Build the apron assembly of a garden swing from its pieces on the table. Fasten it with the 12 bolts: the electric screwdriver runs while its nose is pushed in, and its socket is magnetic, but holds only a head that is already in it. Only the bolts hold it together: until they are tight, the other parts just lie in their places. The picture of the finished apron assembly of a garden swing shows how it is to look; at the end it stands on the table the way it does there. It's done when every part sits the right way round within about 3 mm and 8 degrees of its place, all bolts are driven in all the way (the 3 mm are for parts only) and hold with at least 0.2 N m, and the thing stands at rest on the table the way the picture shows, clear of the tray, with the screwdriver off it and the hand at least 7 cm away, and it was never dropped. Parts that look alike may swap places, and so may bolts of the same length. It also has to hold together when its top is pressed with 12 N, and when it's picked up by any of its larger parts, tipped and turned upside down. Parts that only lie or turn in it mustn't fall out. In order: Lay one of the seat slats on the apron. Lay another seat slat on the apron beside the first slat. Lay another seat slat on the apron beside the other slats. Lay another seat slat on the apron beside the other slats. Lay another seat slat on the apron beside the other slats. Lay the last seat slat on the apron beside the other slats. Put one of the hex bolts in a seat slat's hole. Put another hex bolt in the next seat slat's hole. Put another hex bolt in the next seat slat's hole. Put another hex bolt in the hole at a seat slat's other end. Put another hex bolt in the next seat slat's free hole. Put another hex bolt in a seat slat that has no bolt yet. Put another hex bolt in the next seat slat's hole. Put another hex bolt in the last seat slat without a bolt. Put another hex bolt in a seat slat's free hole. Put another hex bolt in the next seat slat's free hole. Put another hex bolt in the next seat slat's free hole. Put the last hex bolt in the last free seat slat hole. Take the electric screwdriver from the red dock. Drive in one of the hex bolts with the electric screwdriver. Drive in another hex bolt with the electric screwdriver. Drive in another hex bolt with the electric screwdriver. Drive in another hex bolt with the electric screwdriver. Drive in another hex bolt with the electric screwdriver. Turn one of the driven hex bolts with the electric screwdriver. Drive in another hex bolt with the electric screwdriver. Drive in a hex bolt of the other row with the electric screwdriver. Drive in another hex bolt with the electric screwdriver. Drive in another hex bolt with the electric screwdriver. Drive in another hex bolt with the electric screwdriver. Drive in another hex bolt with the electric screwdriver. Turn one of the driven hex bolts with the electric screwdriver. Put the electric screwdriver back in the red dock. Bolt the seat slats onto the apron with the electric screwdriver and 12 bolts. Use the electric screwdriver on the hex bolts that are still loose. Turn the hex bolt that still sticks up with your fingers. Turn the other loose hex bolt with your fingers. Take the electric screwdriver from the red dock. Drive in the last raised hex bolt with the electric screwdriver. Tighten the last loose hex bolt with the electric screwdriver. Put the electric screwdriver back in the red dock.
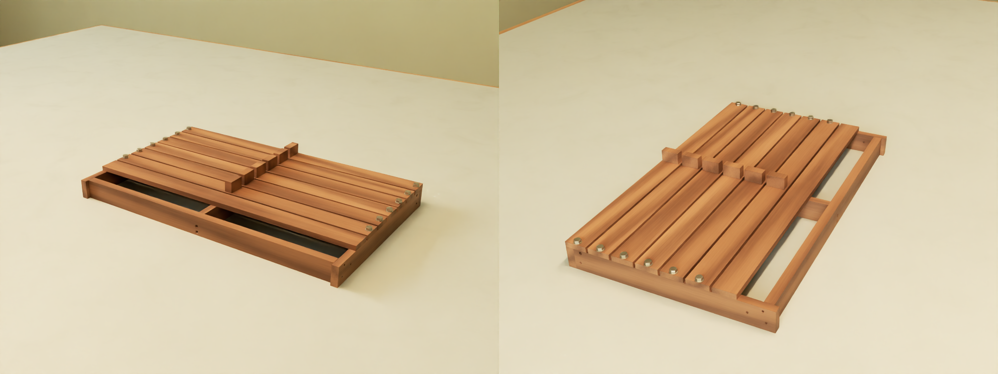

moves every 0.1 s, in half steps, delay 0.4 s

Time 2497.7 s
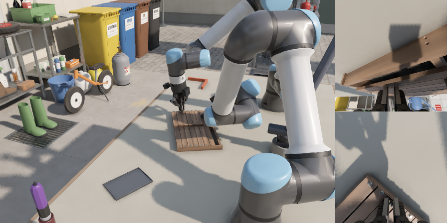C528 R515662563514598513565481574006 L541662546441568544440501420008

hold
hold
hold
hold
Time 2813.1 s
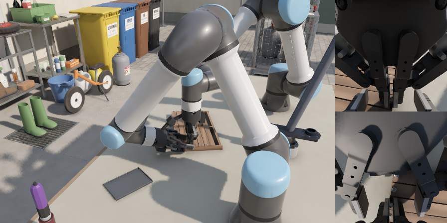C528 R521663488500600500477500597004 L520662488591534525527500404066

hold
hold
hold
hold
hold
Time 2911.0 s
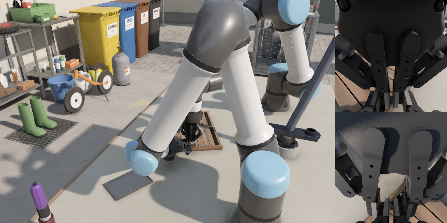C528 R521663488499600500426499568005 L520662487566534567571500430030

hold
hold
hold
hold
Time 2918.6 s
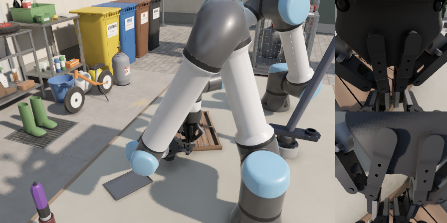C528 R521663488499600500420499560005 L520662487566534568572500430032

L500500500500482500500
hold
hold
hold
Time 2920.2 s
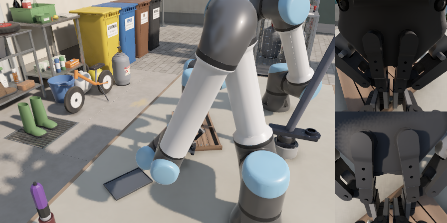C528 R521663488499600500419499559005 L520662487552534578583500445030

hold
hold
R505542504502498499500
R505542504502494499500
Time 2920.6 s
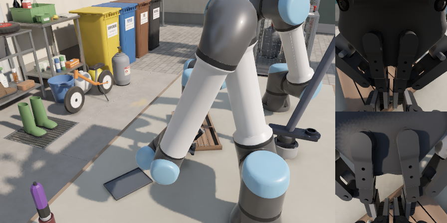C528 R521663488499600500420499559005 L520662487552534578583500444030

R505542504502492499500
R505540504502492499500
R505540504500490500500
hold
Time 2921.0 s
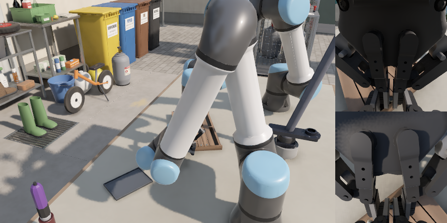C528 R521663488499600500419499559005 L520662487552534579583500445030

R505542504502494499500
hold
hold
hold
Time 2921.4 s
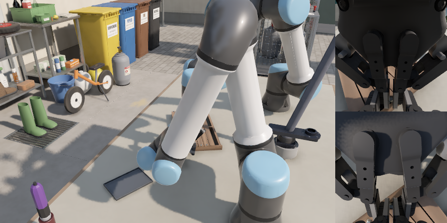C528 R521663488499600500417500556005 L520662487551534579584500446030

hold
hold
hold
hold
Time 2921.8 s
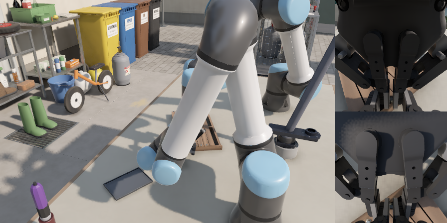C528 R521663488499600500417499555005 L520662487551534579584500446030

hold
R505540504
hold
hold
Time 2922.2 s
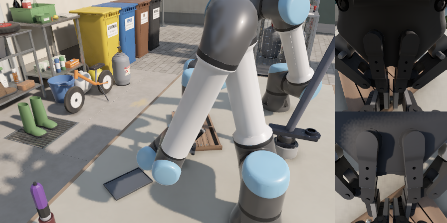C528 R521663488499600500416499555005 L520662487551534579584500446030

hold
hold
hold
R505540504502496499500
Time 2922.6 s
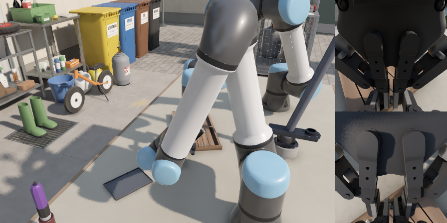C528 R521663488499600500416499555005 L520662487551534579584500445030

R505540504502494499500
R505542504502492499500
R505540504500490500500
R505540504500490500500
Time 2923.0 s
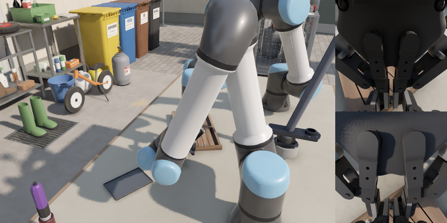C528 R521663488499600500416499555005 L520662487551534579584500445030

R503540505502490499500
R503540505502490499500
hold
hold
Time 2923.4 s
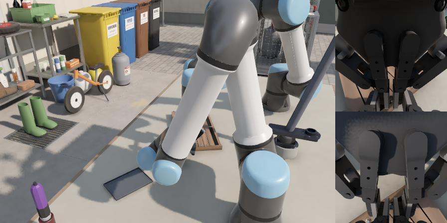C528 R521663488499600500415500552005 L520662487551534579584500446030

hold
hold
hold
hold
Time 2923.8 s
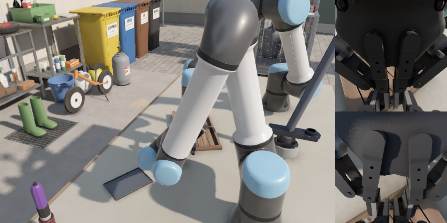C528 R521663488499600500413500550005 L520662487551534579584500446031

hold
hold
hold
hold
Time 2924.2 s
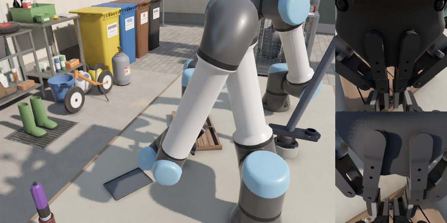C528 R521663488499600500413500549005 L520662487551534579584500446031

hold
hold
hold
hold
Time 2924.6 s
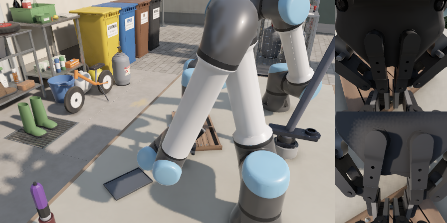C528 R521663488499600500413500549005 L520662487551534579584500446031

hold
R503540505502496499500
R503540505502494499500
R505540504502492499500
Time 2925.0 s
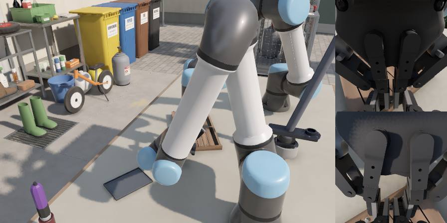C528 R521663488499600500413500549005 L520662487551534579584500446031

R505540504502490499500
R503540505502488499500
R503540505502486499500
hold
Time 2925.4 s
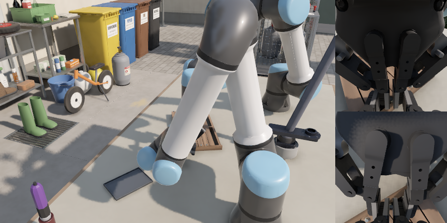C528 R521663488499600500412500548005 L520662487551534579584500446031

hold
hold
hold
R503540505500494500500
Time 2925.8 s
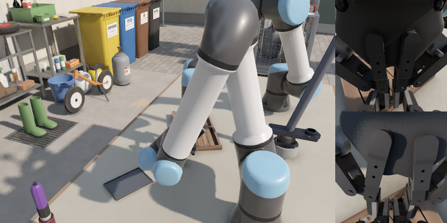C528 R521663488500600500410500545005 L520662487550534580584500446032

hold
hold
hold
hold
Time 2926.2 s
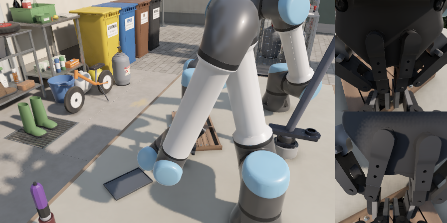C528 R521663488499600500410500544005 L520662487550534580584500446032

hold
hold
hold
hold
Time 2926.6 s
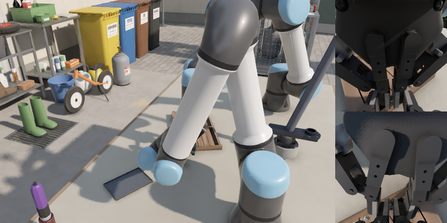C528 R521663488499600500410500544005 L520662487550534579584500446032

hold
hold
hold
R503540505502496499500
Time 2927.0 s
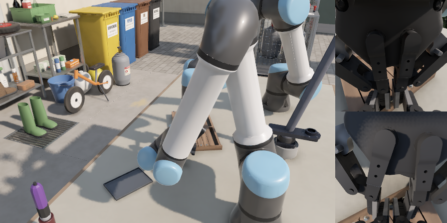C528 R521663488499600500410500543005 L520662487550534579584501446032

hold
hold
hold
hold
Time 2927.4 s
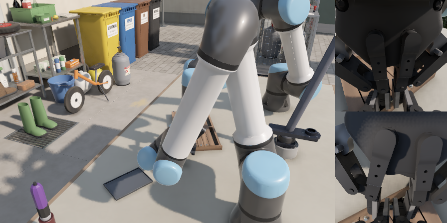C528 R521663488499600499410500543005 L520662487551534579584500446032

hold
hold
hold
hold
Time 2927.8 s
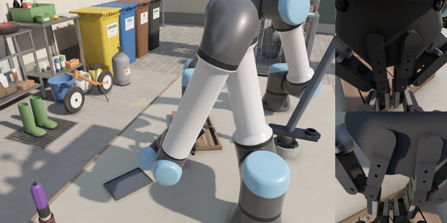C528 R521663488499600499410500543005 L520662487551534579584501446032

hold
hold
hold
hold
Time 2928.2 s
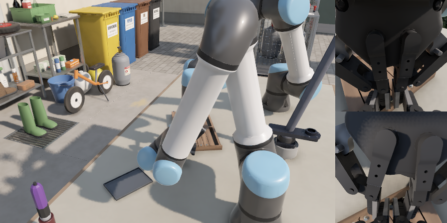C528 R521663488499600499410500543005 L520662487551534579584501446032

hold
hold
hold
hold
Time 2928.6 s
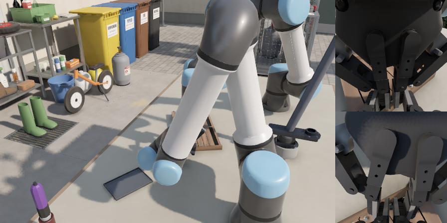C528 R521663488499600499410500543005 L520662487551534579584501446032

hold
hold
hold
hold
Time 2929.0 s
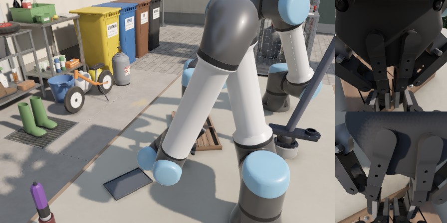C528 R521663488499600499410500543005 L520662487551534579584501446032

hold
hold
hold
hold
